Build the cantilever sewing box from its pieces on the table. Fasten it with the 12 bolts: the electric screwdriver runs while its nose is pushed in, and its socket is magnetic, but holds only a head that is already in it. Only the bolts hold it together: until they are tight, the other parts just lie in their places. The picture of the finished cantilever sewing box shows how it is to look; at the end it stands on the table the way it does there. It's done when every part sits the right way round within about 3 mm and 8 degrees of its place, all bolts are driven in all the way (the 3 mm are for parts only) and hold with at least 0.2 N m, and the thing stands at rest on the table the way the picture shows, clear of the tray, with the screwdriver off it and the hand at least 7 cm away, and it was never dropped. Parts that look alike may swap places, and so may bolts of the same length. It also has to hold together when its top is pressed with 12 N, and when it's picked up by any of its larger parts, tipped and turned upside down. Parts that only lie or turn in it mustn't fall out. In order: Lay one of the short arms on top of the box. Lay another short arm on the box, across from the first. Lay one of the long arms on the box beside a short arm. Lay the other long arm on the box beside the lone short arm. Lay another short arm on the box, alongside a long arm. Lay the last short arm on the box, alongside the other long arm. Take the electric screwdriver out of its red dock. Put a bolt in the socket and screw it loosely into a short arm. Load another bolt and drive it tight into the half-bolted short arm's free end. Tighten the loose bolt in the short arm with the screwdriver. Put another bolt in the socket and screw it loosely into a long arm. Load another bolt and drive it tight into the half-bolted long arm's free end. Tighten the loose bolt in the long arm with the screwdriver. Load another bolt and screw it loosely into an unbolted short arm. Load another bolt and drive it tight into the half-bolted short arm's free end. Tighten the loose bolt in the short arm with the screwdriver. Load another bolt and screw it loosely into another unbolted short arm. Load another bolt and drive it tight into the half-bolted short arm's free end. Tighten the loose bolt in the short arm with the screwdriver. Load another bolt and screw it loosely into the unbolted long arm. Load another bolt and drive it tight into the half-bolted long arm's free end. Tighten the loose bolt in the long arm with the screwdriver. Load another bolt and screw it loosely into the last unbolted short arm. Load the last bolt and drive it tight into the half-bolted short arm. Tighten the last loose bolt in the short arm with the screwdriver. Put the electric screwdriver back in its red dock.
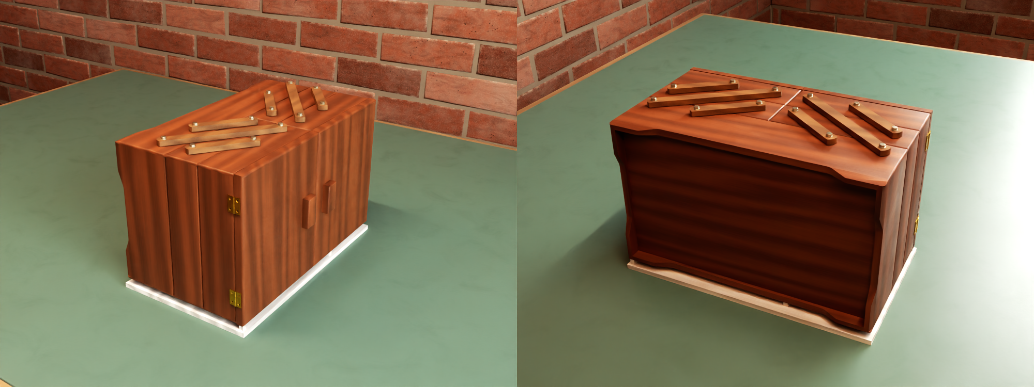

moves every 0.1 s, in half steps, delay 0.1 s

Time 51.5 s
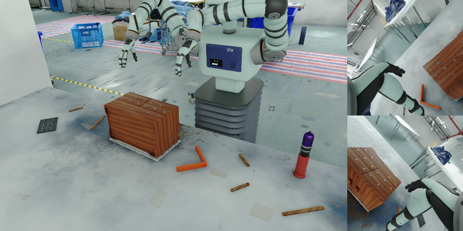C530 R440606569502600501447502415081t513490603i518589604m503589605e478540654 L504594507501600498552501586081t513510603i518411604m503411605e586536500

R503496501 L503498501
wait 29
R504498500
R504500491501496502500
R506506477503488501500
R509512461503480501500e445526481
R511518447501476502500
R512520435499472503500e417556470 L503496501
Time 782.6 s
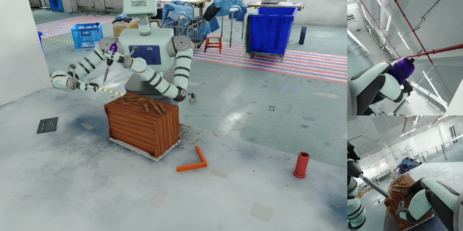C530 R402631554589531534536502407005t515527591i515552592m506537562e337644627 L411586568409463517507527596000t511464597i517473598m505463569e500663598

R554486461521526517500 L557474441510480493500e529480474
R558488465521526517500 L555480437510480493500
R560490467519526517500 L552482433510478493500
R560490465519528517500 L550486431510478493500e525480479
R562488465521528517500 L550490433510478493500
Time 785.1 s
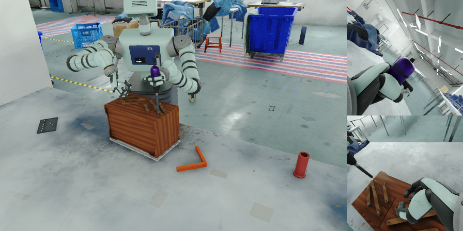C530 R444627525581558502466551421005t515527591i515552592m506537562e363610592 L468597485422494437437499578000t511464597i517472598m505463569e519645582

hold
hold
hold
hold
hold
hold
hold
hold
hold
hold
hold
hold
hold
hold
hold
hold
hold
hold
hold
hold
hold
hold
hold
hold
hold
hold
Li504518486
hold
hold
Li504519485
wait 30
Li504518486
hold
hold
Li504519485
hold
hold
hold
hold
hold
hold
hold
hold
hold
hold
hold
hold
hold
hold
hold
hold
hold
hold
hold
hold
hold
hold
hold
hold
hold
hold
L504496506
L519502513
L527506517
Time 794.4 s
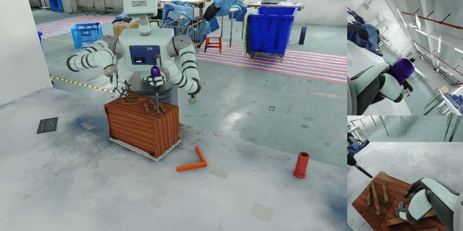C530 R444627525581558502466551421005t515527591i515552592m506537562e363610592 L470598486422494437437499578000t511465597i517473598m505463569e520646583

L517504511i504518486
hold
L498500502
Li504519485
L498498504
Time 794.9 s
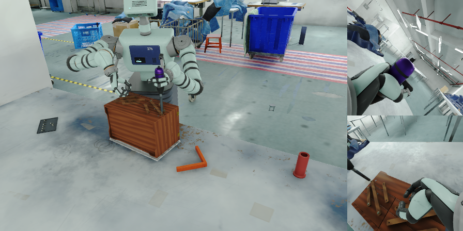C530 R444627525581558502466551421005t515527591i515552592m506537562e363610592 L472599487422494437437499578000t511464597i517473598m505463569e522647584

hold
L500498502
hold
hold
hold
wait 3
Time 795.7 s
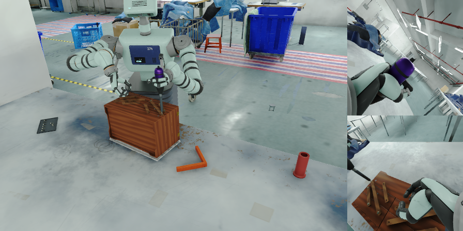C530 R444627525581558502466551421005t515527591i515552592m506537562e363610592 L472599487422495438437500578000t511464597i517473598m505463569e522647584

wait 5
L500492504
L498488504
hold
hold
hold
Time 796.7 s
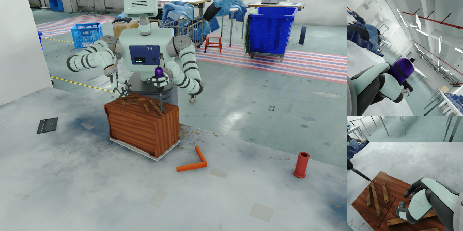C530 R444627525581558502466551421005t515527591i515552592m506537562e363610592 L472598487422494437437499578000t511464597i517473598m505463569e522647584

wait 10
Li504518486
hold
hold
Li504519485
L500496506
hold
L500498504
